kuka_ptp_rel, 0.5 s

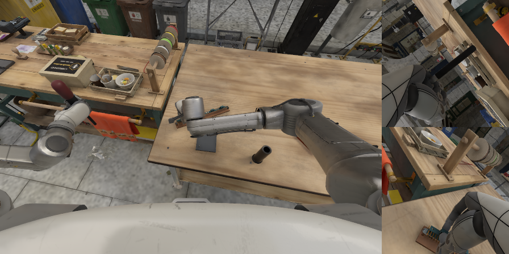R joints 54 28 -85 106 17 -71 81, 564 46 49, 0 0 -100, 94 35 0, 0, tips 18 41 122, 19 61 124, 7 48 70, -11 45 62. L joints 59 90 -120 128 -50 -78 49, 513 459 239, 70 71 -7, -70 70 12, 0, tips 23 -68 113, 22 -45 68, 6 -43 69, -11 -41 63. Torso joints 757. Base. Head 0 58. Camera 124 3 681, 53 0 -85, 0 -100 0

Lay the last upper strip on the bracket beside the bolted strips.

R: PTP_REL {A1 0.07, A2 -0.13, A3 -0.83, A4 -0.66, A5 -0.39, A6 0.73, A7 0.66}
L: PTP_REL {A1 0.08, A2 0.13, A3 0.02, A4 0.12, A5 0.04, A6 0.08, A7 -0.06}
SET_torso({t1 -1.0})
